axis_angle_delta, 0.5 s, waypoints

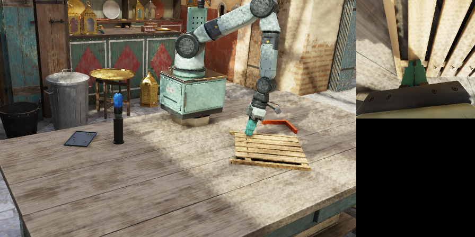R 320 83 35, -11 -21 -97, 89 -46 0, 6. Camera 1391 -1048 645, -77 54 -35, 56 83 4

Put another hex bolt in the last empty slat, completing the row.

position: 0.0 0.0 0.0; gripper: 2.1
